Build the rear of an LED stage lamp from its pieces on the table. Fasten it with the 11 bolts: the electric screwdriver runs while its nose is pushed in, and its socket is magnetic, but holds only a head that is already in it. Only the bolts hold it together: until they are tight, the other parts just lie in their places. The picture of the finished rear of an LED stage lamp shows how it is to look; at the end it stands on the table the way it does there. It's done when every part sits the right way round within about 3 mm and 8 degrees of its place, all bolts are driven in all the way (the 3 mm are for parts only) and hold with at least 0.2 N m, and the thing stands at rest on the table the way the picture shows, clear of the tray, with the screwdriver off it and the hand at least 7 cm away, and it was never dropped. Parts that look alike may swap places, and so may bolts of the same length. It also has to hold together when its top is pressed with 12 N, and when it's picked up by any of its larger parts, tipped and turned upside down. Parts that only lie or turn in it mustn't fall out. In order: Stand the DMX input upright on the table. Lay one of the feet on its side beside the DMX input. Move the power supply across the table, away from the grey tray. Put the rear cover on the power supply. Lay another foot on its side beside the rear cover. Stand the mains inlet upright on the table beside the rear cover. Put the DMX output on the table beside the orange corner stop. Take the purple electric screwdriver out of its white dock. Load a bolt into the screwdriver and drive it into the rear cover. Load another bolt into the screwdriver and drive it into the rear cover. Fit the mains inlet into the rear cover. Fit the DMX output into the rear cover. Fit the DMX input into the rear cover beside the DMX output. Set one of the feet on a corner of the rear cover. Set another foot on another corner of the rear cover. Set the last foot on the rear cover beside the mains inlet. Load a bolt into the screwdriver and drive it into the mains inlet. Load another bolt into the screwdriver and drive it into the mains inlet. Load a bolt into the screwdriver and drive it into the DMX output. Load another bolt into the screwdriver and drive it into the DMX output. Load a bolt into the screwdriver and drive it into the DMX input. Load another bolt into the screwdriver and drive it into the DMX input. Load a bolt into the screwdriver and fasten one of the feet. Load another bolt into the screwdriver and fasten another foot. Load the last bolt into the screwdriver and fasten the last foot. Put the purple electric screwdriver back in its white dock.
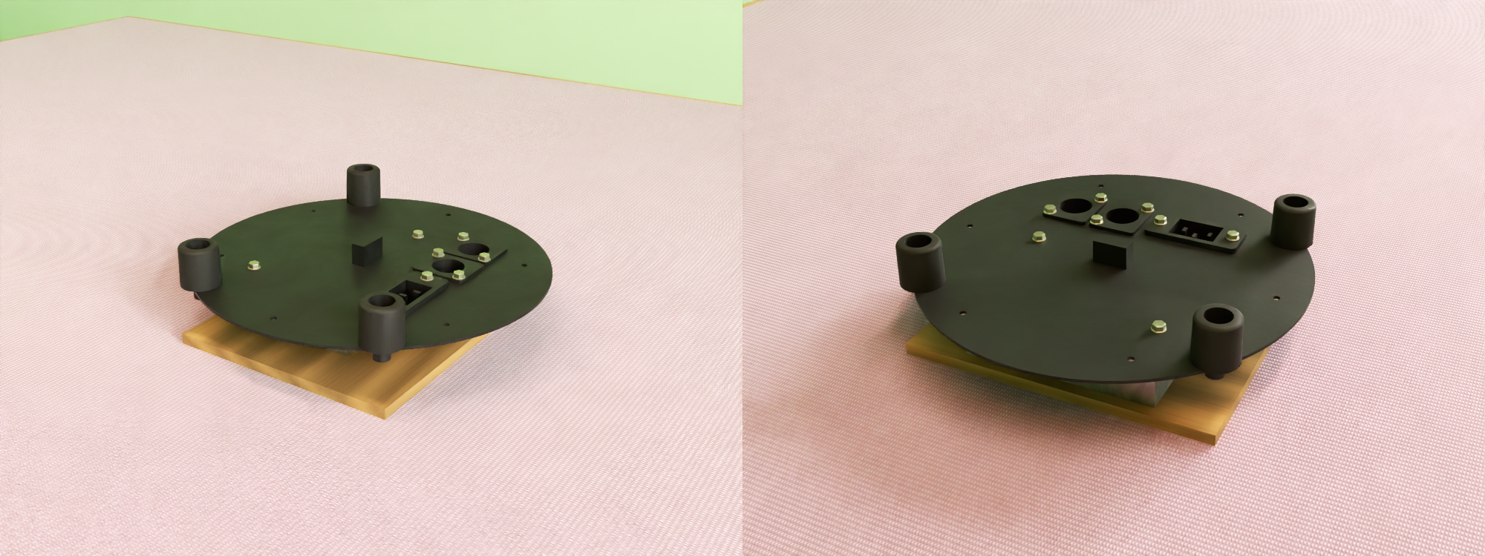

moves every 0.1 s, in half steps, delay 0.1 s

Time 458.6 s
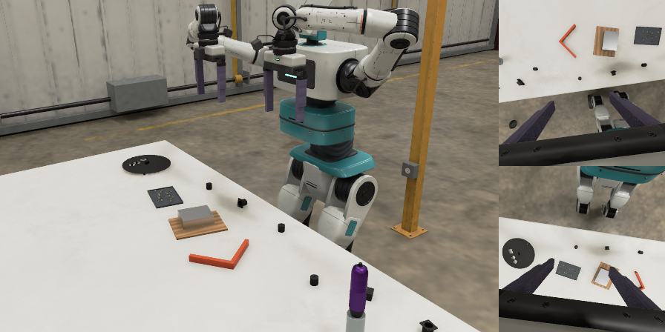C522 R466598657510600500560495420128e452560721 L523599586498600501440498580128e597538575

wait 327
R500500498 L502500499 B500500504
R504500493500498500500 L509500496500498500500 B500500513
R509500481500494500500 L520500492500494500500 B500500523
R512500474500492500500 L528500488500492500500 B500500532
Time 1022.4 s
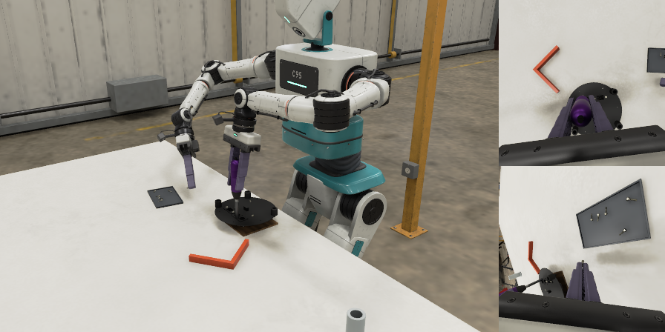C522 R447673636509576436487565575002e464599746 L487654585482598491441497580033e548581535

R544490486458450548500 L502508500
R545490484457454550500 L502494500
R543490485457456550500 L503476503
R543488485457460551500 L498464518
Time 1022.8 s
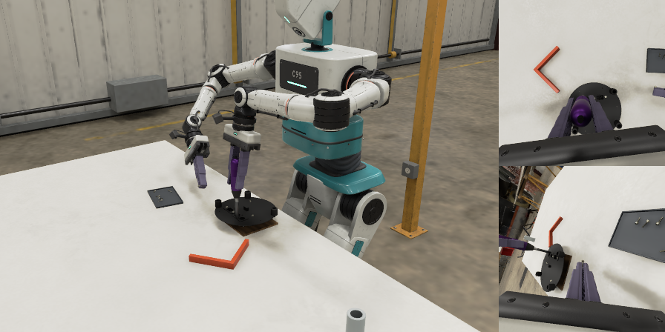C522 R460669633512553416435568534002e470605752 L488651585483598491441497581033e548580535

R545486484456462555500 L489450538
R544488486455466559500 L481456563
R544490488453470561500 L476468583
R544490488452474563500e541556508 L474472592
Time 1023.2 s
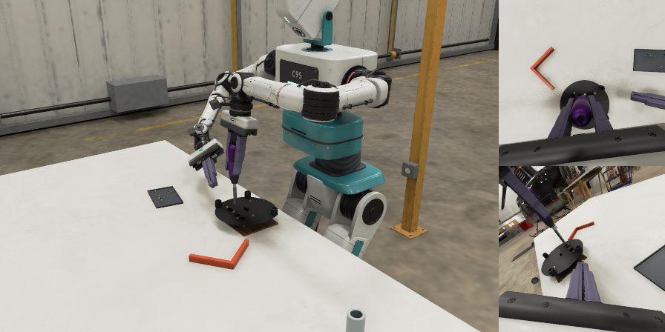C522 R471667632515530406409542499002e478615755 L484643598484598491441497580033e538576543

R542488489454478563500 L474472592e441478566
R535490490460484554500 L474470594
R529492492469490542500 L474470594
R517496496482494524500 L476478583501500502500
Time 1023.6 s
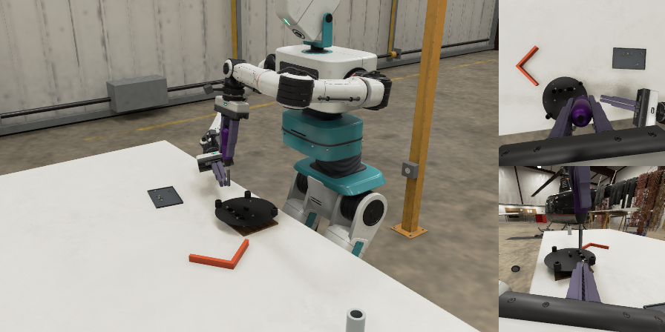C522 R480666631519507402402497480002e487626755 L477636621484598491441498580033e525571559

L482490568
L488502540
L497510514
L500510500
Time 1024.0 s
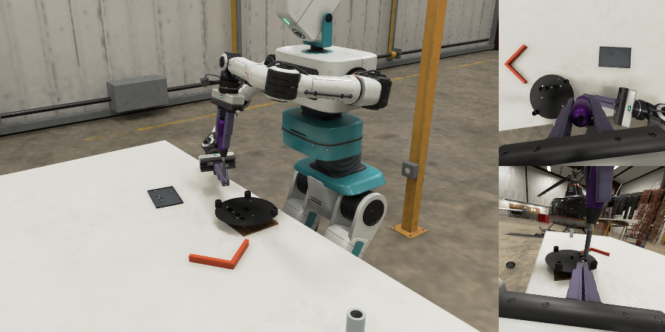C522 R480667631520506402402496480002e487627755 L475637629483598491441497580033e521571567

hold
hold
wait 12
L501498502
L505502503
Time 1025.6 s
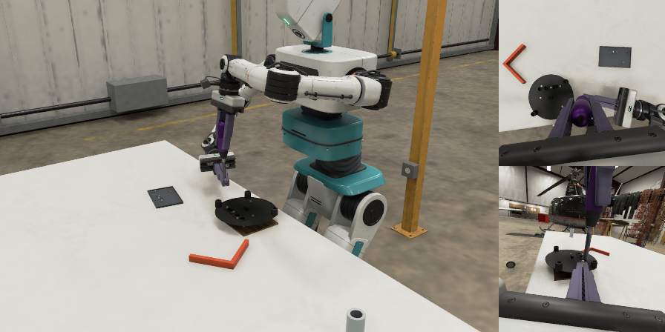C522 R480667631520506402402496480002e487627755 L475638629483598492441496580033e521571567

L509504504
L506504501
L502504500
hold
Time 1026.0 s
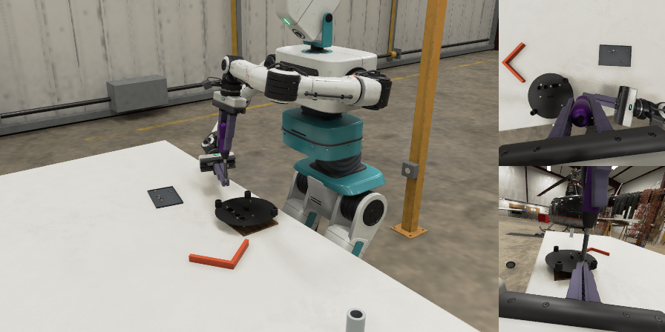C522 R481667631520506402402496480002e487627755 L477639629483598492441496580033e521572567

hold
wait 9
L500500498
hold
hold
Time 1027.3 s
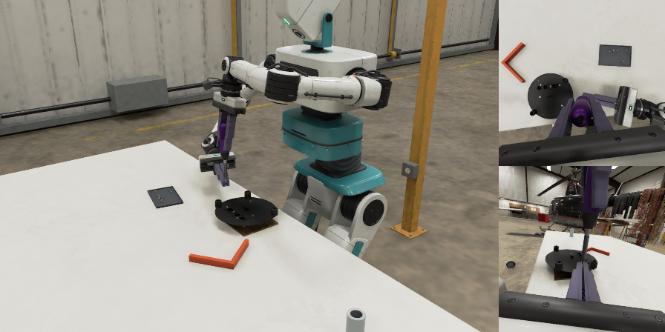C522 R480667631520507402402496480002e487627755 L477639629483598492441496580033e521572566

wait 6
L502502499
L502508499
L500512500
R500496500498500501500 L500514500
